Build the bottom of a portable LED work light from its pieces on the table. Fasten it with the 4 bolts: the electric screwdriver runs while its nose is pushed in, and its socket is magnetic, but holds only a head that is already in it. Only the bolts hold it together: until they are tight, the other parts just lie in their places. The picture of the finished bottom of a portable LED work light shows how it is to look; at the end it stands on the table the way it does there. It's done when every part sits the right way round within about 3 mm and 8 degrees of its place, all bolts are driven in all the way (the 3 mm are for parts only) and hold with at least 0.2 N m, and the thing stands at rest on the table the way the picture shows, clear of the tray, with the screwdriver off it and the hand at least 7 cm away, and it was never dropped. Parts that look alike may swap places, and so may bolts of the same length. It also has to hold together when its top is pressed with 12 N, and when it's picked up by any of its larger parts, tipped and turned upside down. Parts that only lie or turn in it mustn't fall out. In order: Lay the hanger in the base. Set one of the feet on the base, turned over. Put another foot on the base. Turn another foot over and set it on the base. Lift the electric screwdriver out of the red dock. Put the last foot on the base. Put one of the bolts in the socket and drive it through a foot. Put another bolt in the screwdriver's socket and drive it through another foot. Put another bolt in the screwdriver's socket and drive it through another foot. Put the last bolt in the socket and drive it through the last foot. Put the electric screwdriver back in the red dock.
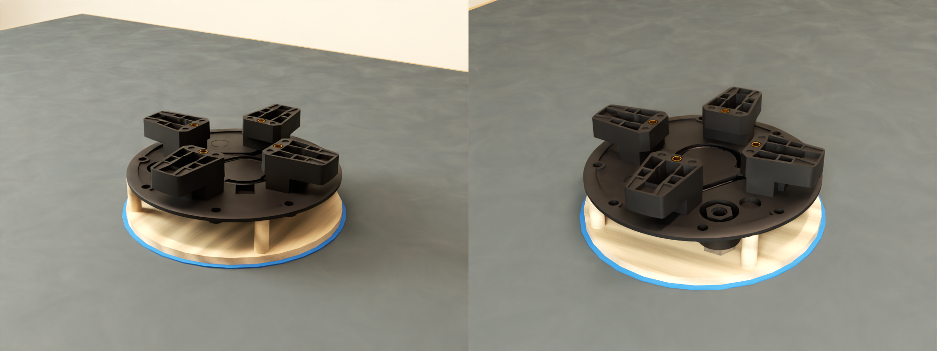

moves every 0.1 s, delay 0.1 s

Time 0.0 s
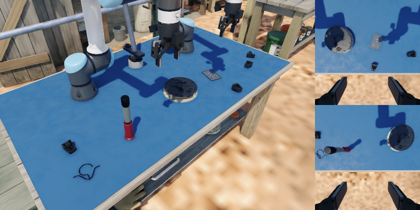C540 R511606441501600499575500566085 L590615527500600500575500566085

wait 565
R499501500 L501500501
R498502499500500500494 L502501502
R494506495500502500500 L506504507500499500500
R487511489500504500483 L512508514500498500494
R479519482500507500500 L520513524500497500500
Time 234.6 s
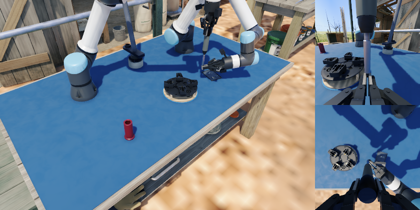C540 R568617539500600501575500566035 L570671541402519498498500600003

hold
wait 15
L500499500500500500514
L500499500500500500509
hold
hold
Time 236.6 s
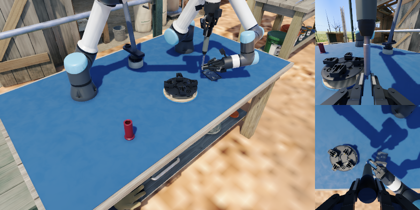C540 R568618539500600501575500566035 L570671541402520498498499600015

hold
hold
hold
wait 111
R500498500 L501500500
R499494499 L505500500499500500500
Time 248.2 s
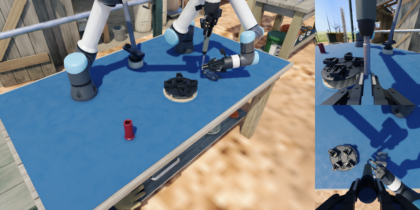C540 R568618539500600500575500566035 L570671541402519498498500600015

R498488498 L511500501498501500500
R495484492 L515500502494503497500
R490482482 L517501504487507492500
R482487471499500500500 L515503507478513487500
R474497461 L511504509470520482500
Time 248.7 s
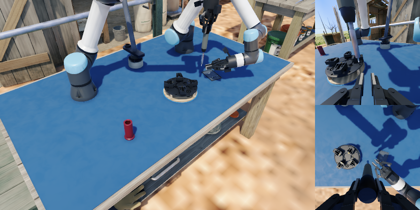C540 R563611532500600500575500566035 L578672543405530503509520598015

R472508458499500500500 L507505511466525479500
R474515461 L505505512466528478500
R479519469 L504505513466531477500
R487517482499500500500 L504504512468532477500
R494512491 L504504512470534477500
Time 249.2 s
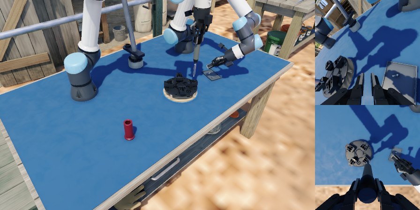C540 R551619514500600499575500566035 L581675549430570516566556550015

R498505497 L503505512472536476500
R500501499 L502505512475538475500
R500500500 L502506512477539474500
L503508511480537475500
L502510509484534476500
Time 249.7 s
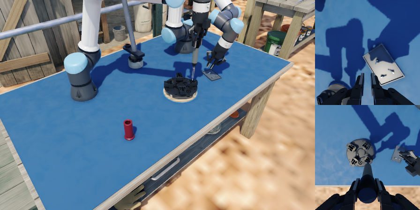C540 R550621513500600499575501566035 L583678555477597509592525470015

L501511507488527480500
L501511505493517487500
L501509502497508492500
L500506501499503496500
hold
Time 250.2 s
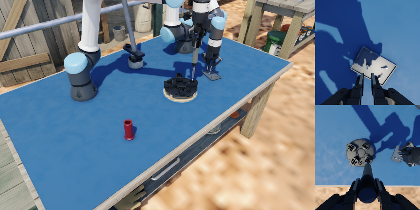C540 R550621513500600498575501566035 L584683557500600500582500442015

L500501500
hold
hold
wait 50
L500500500500500500503
L500500500500500500503
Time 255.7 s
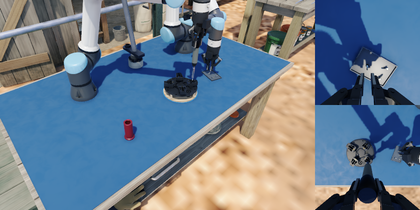C540 R550621513500600498575501566035 L584683557500600500582500442019

R500500500 L500501500500500500493
R499503500 L500504501
R499507500 L500508501500501500500
R499510500 L500511501
R499510500 L500512500500501500500
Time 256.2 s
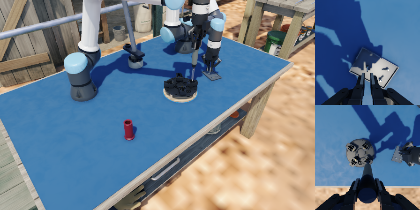C540 R550624513500600498575501566035 L584687558500600500581500441011

R499508501 L500511500
R499507500 L500510500500501500503
R500504500 L499508500
R500502500 L500505500
L500503500500500500496
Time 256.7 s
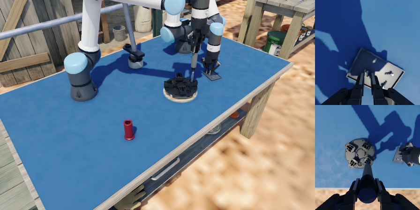C540 R549628513500600498575501566035 L584691558500600501580500440015

hold
hold
hold
hold
L500500500500500500490
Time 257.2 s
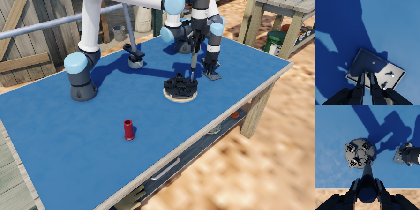C540 R549628513500600498575501566035 L584692558500600501580500440010

hold
hold
hold
hold
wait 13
R500502500
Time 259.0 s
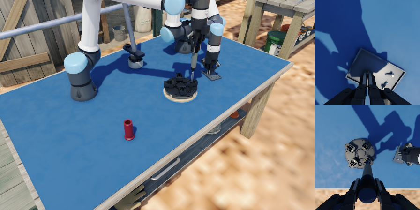C540 R549628513500600498575501566035 L584692558500600501580500440003

R501505500
R501506500
R500505500
R499505499
R500506499
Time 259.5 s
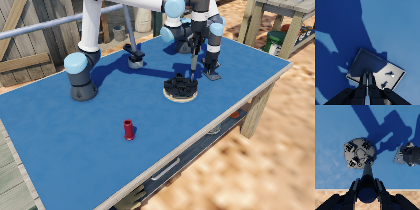C540 R550632513500600498575501566035 L584692558500600501580500440003

R500506500
R500506500
R500506500
R500506500
hold
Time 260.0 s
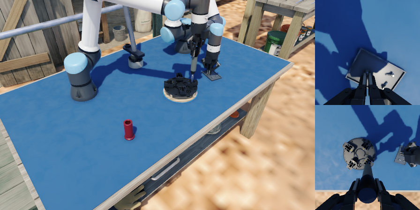C540 R550634513500600499575501566035 L584692558500600501580500440003

R500505500
hold
R499505500
R499506500
hold
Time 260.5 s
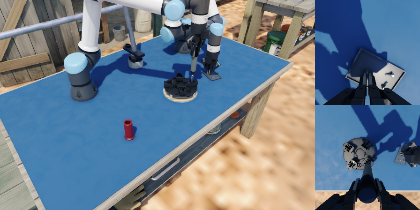C540 R550634513501600499575501566035 L584692558500600501580500440003

hold
hold
R500506500
hold
hold
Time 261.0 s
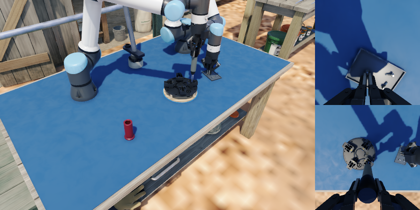C540 R550634513500600499575501566035 L584692558500600501580500440003

hold
R500506500
hold
hold
R499506500
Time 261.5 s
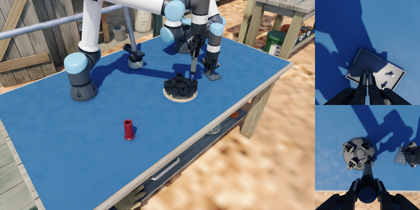C540 R550634513500600499575501566035 L584692558500600501580500440003

hold
hold
R500506500
hold
R500506500
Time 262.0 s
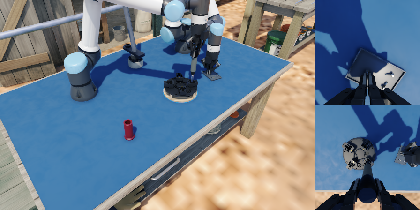C540 R550634513500600499575501566035 L584692558500600501580500440003

hold
hold
R500506500
hold
R499506500
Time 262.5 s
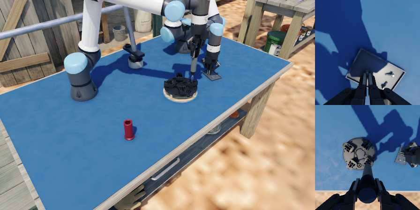C540 R550635513500600499575501566035 L584692558500600501580500440003

hold
R500506500
hold
R500506500
hold
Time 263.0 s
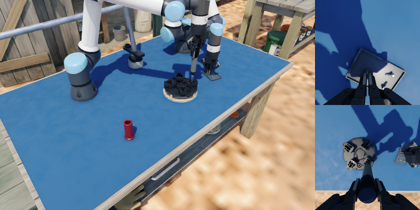C540 R550635513500600499575501566035 L584692558500600501580500440003

R499506500
hold
R500506500
R500507500
hold
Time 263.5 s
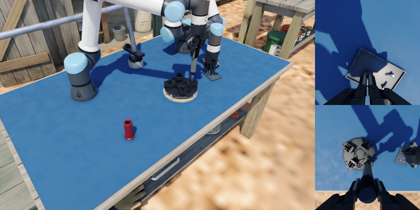C540 R550635513500600499575501566035 L584692558500600501580500440003

R499506500
hold
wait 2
R500507500
hold
hold
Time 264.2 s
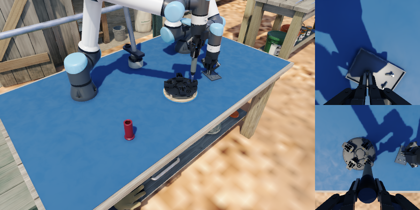C540 R550635513500600499575501566035 L584692558500600501580500440003

hold
hold
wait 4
R499506500
R500503500 L500497500500499501500
R500496500 L500491499500498502500
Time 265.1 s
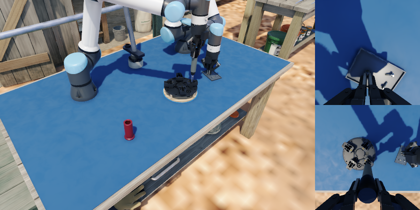C540 R550635513500600499575501566035 L584692558500600501580501441003

R500487500 L499485498502493505500
R499479500 L498483496506485511500
R501470501 L497482494510476517500
R504467505 L496484492515468522500
R508468513 L495486489519462525500
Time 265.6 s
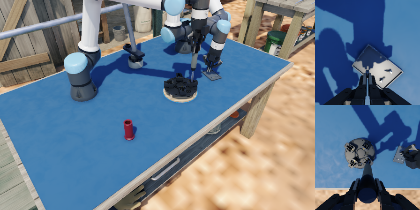C540 R550625513501600498575501566035 L582683556480598508592521466003

R515469523 L495488488523460527500
R521471532 L496489488526461526500
R524476536 L496490488528463525500
R526482538500500500500 L496491487531463525500
R525492534 L495491486532466524500
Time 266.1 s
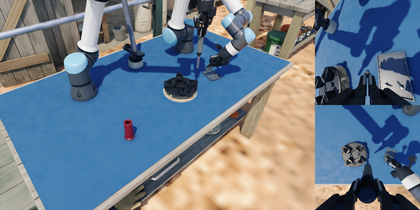C540 R560610528500600498575501566035 L580677549432571516568554549003

R522501529 L495491486534468524500
R515506519 L493491487536471524500
R508507510 L491492488535475522500
R503504504 L488493490532479520500
R500501501 L486495493525485516500
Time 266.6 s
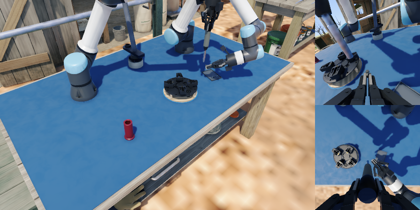C540 R568611540500600498575501566035 L575672542405531504511519598003

L486498496515491510500
L488499498507496505500
L493500499
L497501500
hold
